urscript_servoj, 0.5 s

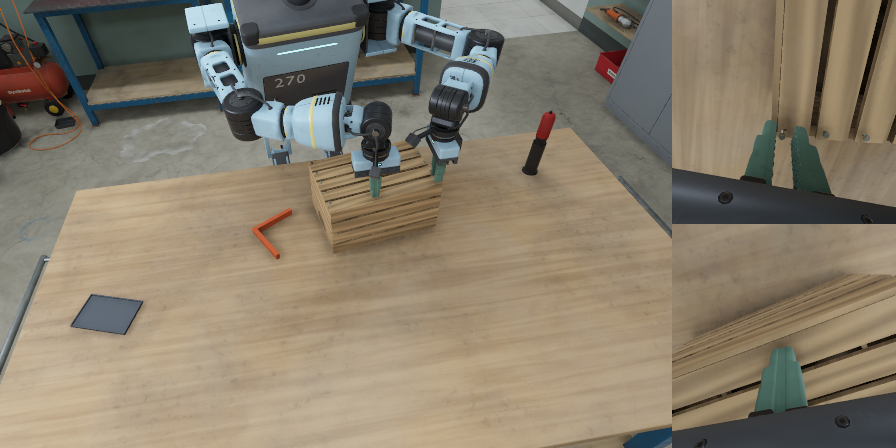R joints 110 -2 -85 64 83 -92 75, 541 58 172, 0 0 -100, -15 -99 0, 0. L joints 111 40 -84 90 87 -94 -49, 551 225 189, 0 0 -100, -99 15 0, 16. Torso joints 422. Base. Camera 1310 -250 931, -66 17 -73, 30 95 -4
servoj([1.9224, -0.0338, -1.4889, 1.1247, 1.4541, -1.6037, 1.3057]) # right
rq_move(255) # right
servoj([1.9342, 0.6918, -1.4606, 1.5711, 1.5164, -1.6333, -0.8535]) # left
rq_move(218) # left
set_torso([0.422])
set_base([0.000, 0.000, 0.0000])

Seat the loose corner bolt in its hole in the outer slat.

servoj([1.9023, -0.0370, -1.5036, 1.1139, 1.4448, -1.5885, 1.2999]) # right
servoj([1.9362, 0.6888, -1.4598, 1.5632, 1.5173, -1.6346, -0.8585]) # left
set_torso([0.421])
set_base([0.000, 0.000, 0.0001])
